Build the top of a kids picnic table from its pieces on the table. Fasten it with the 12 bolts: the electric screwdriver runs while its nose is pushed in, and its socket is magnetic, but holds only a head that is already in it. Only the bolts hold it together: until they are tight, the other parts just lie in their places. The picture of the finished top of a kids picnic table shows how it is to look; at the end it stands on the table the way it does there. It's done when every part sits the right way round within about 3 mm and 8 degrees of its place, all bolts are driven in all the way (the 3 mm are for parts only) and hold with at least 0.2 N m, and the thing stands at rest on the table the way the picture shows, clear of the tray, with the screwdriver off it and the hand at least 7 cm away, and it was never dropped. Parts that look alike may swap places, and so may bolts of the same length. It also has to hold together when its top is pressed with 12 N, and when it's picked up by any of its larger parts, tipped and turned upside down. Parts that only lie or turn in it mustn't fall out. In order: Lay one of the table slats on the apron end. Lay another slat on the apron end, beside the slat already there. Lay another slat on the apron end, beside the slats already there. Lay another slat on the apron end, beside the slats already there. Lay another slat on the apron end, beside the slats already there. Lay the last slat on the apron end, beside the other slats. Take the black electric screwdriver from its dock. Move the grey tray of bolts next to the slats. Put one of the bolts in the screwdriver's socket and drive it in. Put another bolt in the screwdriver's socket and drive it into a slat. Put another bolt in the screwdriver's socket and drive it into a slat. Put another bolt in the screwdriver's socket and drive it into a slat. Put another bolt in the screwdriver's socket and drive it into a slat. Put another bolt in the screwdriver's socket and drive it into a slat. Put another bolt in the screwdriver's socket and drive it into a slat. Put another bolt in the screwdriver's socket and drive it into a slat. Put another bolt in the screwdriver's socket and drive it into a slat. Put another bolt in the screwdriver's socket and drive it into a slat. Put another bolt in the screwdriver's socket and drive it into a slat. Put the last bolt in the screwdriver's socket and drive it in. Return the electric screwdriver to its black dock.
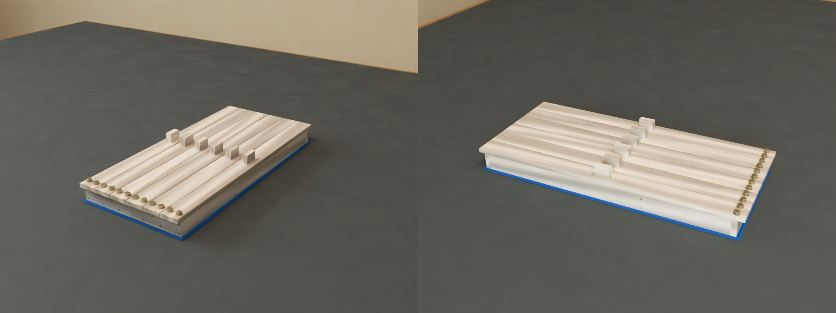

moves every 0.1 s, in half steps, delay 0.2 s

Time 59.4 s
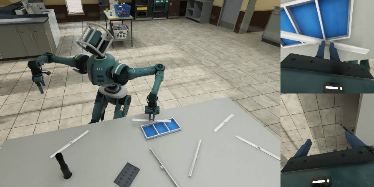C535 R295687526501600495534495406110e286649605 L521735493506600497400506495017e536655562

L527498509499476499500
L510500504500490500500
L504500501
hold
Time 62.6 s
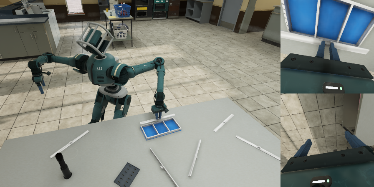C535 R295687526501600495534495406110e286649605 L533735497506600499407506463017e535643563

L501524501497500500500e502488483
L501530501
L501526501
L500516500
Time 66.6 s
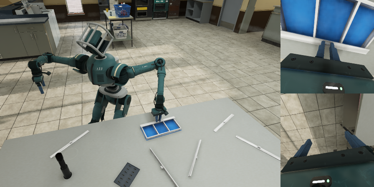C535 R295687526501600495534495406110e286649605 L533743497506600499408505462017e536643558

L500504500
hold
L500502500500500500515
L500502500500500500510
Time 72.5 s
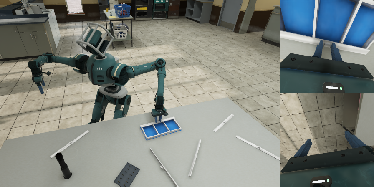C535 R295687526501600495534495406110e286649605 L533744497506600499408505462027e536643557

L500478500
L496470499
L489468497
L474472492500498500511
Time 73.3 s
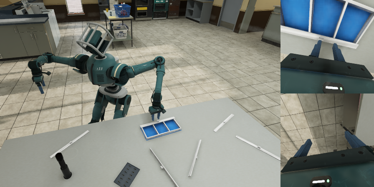C535 R295687526501600495534495406110e286649605 L525736494506600499409506460038e535639558

L403502471500492500500
L403502471500490500500e512528432
L402502470500490500500
L402502467500490500500
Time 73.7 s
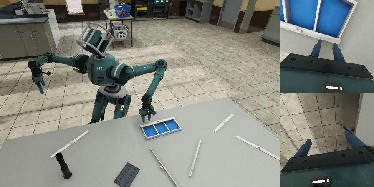C535 R295687526501600495534495406110e286649605 L506735488507600500411506454038e538642547

L403502469500490500500
L403502469500490500500
L404502470499490501500
L403504469500492503500
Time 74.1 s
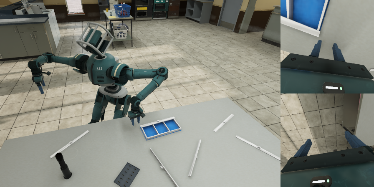C535 R295687526501600495534495406110e286649605 L485736482507600500415506448038e539649528

L402504470501492501500
L403502471500490500500
L403500471500490500500
L404500470500490500500
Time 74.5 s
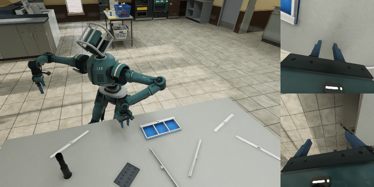C535 R295687526501600495534495406110e286649605 L465737475506600501418506443038e532656505

L403500469500490500500
L404500470499490501500
L403500471499492501500e416516429
L403502471500492500500
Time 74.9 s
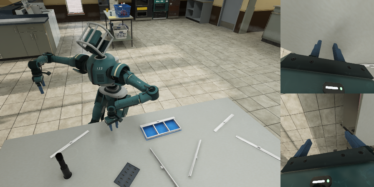C535 R295687526501600495534495406110e286649605 L444737469507600502423506437038e518663485

L403502471500492500500
L403502471499490501500
L403502471499490501500
L403502469500492500500
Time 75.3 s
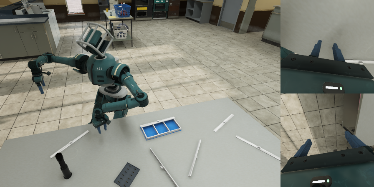C535 R295687526501600495534495406110e286649605 L424737463507600502427506432038e500667471

L403502469500492500500
L403502469499490501500
L404502470499490501500
L404500470499492501500
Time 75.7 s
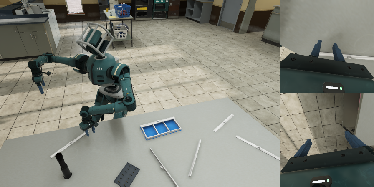C535 R295687526501600495534495406110e286649605 L403738456507600503432506427038e479670464

L403500469499492501500
L407502470499492501500
L417502474500492500500
L433500478499494499500
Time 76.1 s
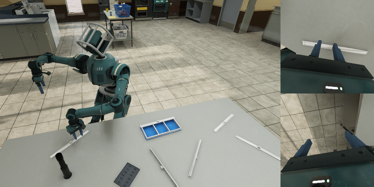C535 R295687526501600495534495406110e286649605 L382738450506600503437506423038e459672463

L454498484497496500500
L474500489
L490500496499498501500
hold
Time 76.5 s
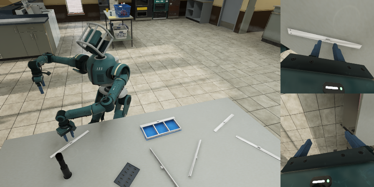C535 R295687526501600495534495406110e286649605 L370738446507600503440506420038e442672465

L500500500
hold
hold
hold
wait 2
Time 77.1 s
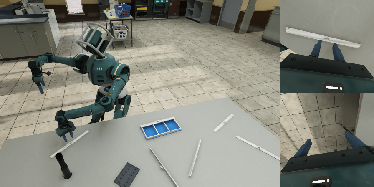C535 R295687526501600495534495406110e286649605 L369738446506600502440506420038e441672466

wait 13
L500500500500500500496
L500506500
L500514500
L500526503
L502538504
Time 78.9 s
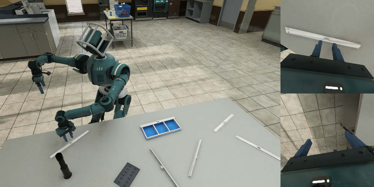C535 R295687526501600495534495406110e286649605 L369739445506600502441506420034e441673466

L502542504500502500500
L501536501
L500526500
L500516500
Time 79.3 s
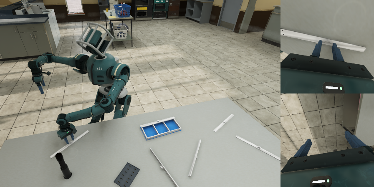C535 R295687526501600495534495406110e286649605 L369746446506600502440506420034e441676466

hold
L500502500
L500500500500500500466
hold
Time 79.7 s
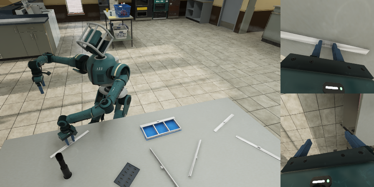C535 R295687526501600495534495406110e286649605 L369749446506600502440506420034e440678467

hold
hold
hold
hold
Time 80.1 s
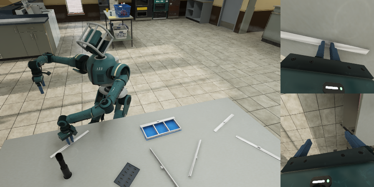C535 R295687526501600495534495406110e286649605 L369749446506600502440506420017e440678467

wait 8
L500498500
L500494500
L500484500
L500472500
L503460500
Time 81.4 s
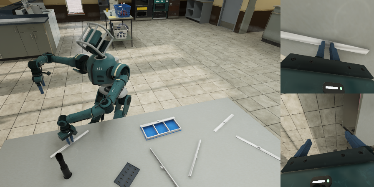C535 R295687526501600495534495406110e286649605 L369748446506600502440506420017e440678467

L507456501e515472490
L520458505
L538468509500504500500
L560478515501506501500
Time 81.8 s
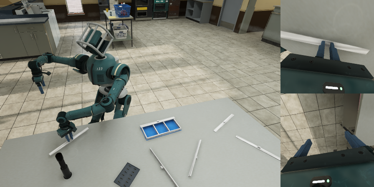C535 R295687526501600495534495406110e286649605 L370740446506600502440505420017e442674465

L578490522501508499500
L593496524501508499500
L598500527501510499500
L601500527501510499500
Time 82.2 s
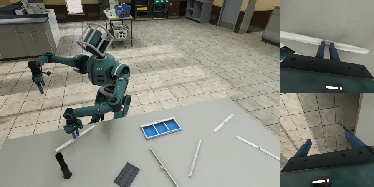C535 R295687526501600495534495406110e286649605 L384736450506600502436505423017e455671462

L601500527501510499500
L601502527501510499500
L603502528500508500500
L601502527500508500500
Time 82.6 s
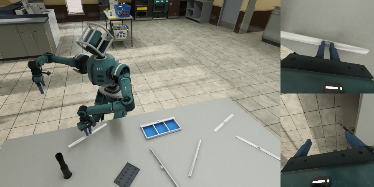C535 R295687526501600495534495406110e286649605 L405736456506600502431505428017e477669463

L601502527501510499500
L600502526501510499500
L600500526501510499500
L600500526501510499500
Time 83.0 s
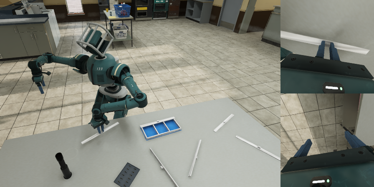C535 R295687526501600495534495406110e286649605 L427736462506600501426505433017e498668470

L600498526501510499500
L600498526500508500500
L600500526500508500500
L601502524500510500500
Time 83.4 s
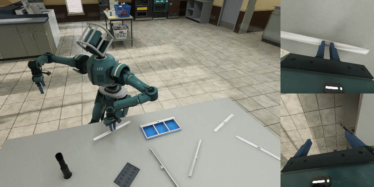C535 R295687526501600495534495406110e286649605 L448736467507600501422506438017e517664484

L600500526500510500500
L598500527501508499500
L598500527501508499500e541472602
L598498527500510500500
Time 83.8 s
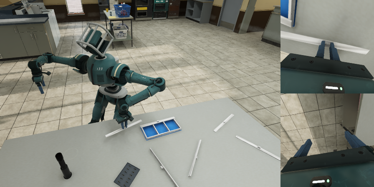C535 R295687526501600495534495406110e286649605 L469736473506600500418505444017e531657503

L600496526500510500500
L601498527501508499500
L600500526501508499500e507474589
L597500526500510500500
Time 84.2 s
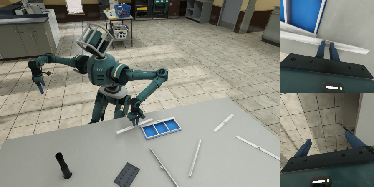C535 R295687526501600495534495406110e286650605 L490735478506600500414506449017e538650525

L598500524500510500500
L600500526499510499500
L601500527499510499500e492486561
L597500526501508499500
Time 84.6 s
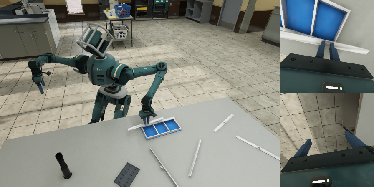C535 R295687526501600495534495406110e286649605 L511735484506600500411506455017e539645543

L587500522501508499500
L570500517500508500500
L547498511
L526498508
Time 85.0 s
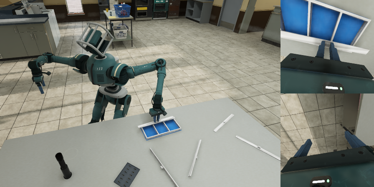C535 R295687526501600495534495406110e286649605 L530735489507600500408506461017e537642553

L510500504e499506507
hold
hold
L501498499500502500500
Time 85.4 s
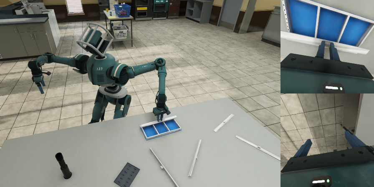C535 R295687526501600495534495406110e286649605 L535735491506600499408506462017e536642556

hold
L500500500
hold
hold
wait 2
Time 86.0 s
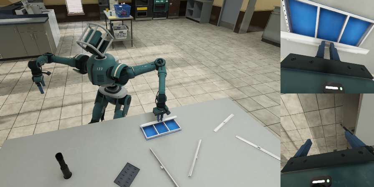C535 R295687526501600495534495406110e286649605 L535735490506600499407506463017e536642556

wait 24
L500502500
L500506500
L499514499
L500524497499500499500
L501530499
L500524500
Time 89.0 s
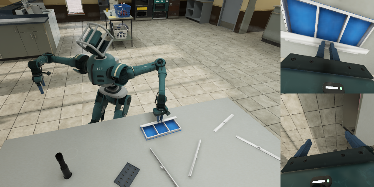C535 R295687526501600495534495406110e286649605 L535737490506600499407506463017e537643556

L500516500
hold
hold
hold
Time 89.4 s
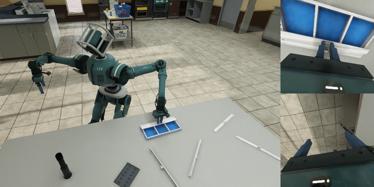C535 R295687526501600495534495406110e286649605 L535742490507600499407506463017e537644553

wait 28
L499502501
L499504501
L499506501
L499508504501500501500
L499508504
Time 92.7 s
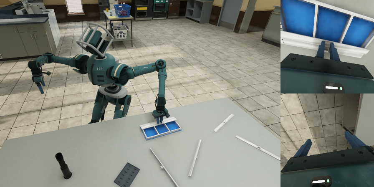C535 R295687526501600495534495406110e286649605 L535742490507600499407506463017e537644553

L499506501
L500504500
hold
L499502501500500500514
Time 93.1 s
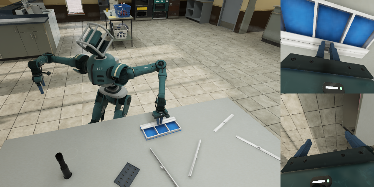C535 R295687526501600495534495406110e286649605 L535744491506600499407506463017e537645553

L499502501500500500510
L500502500
hold
hold
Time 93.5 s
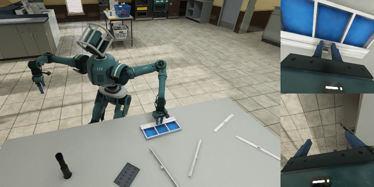C535 R295687526501600495534495406110e286649605 L535744491507600499407506463027e537645553

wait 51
L500496500
L500492500
L499482501e499500513
L500474500
L506470497500506500500
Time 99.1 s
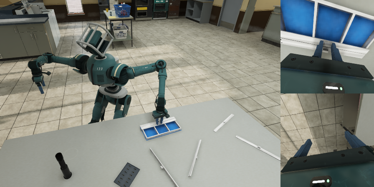C535 R295687526501600495534495406110e286649605 L535743491507600499407506463027e537644553

L511472494501514499511
L524478484501528496500
L539486473500542494500
L551496463503558491500e506510470
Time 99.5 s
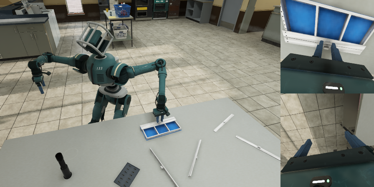C535 R295687526501600495534495406110e286648605 L536737491507600499406506467029e537643555

L561500456504568490500
L565502454505572491500
L567502456507574490500e507514457
L564502456507574490500
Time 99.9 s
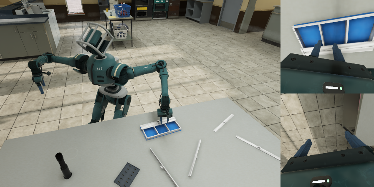C535 R295687526501600495534495406110e286649605 L546736484512599497401512506038e538644549

L564502456508574488500
L564504456511574488500e502518452
L565504454511574488500
L564502453512574490500
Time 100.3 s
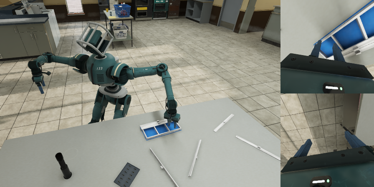C535 R295687526501600495534495406110e286649605 L560736475516599495419516556038e539647539

L564502456514572491500
L558502459514566491500
L550502465514558491500
L536500474510544493500
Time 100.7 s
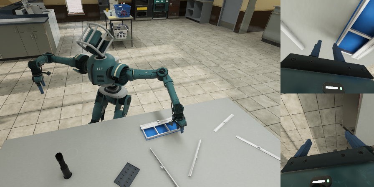C535 R295687526501600495534495406110e286649605 L573737465520598495460513591038e539651528

L524500484507528496500
L511500491503514497500
hold
hold
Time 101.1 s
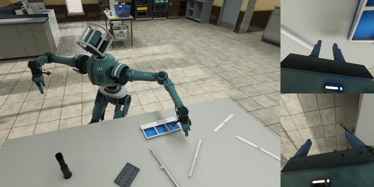C535 R295687526501600495534495406110e286649605 L582737460523597495492507599038e537653520

hold
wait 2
B496502496
B488507489
L501500501 B478512479
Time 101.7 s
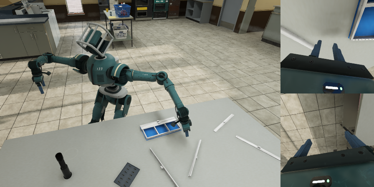C535 R295687526501600495534495406110e286649605 L582737459523597495494506600038e537653520

B469517471
B460522463
B454527457
B448530451
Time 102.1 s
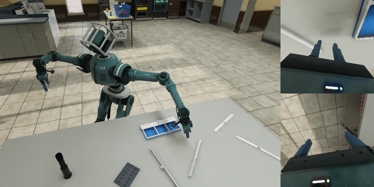C535 R300687537501600495528495404110e295649617 L583737455523597494500506600038e542653518

B444533447
B442535444
B441536443
B441535443
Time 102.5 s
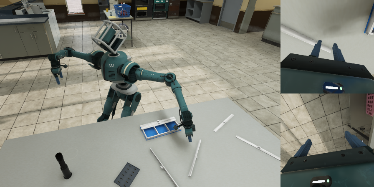C535 R317687566500600495515495401110e323649646 L586737446522597491514506599038e554653514

B443534445
B446532449
B451529453
B457525459
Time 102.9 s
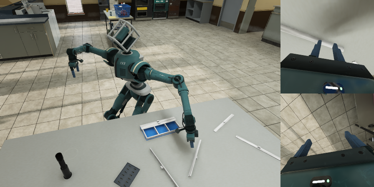C535 R343687597499600495498495400110e362649675 L588737434520597487530506595038e567653506

B464520465
B472515474
B481510482
B491505491
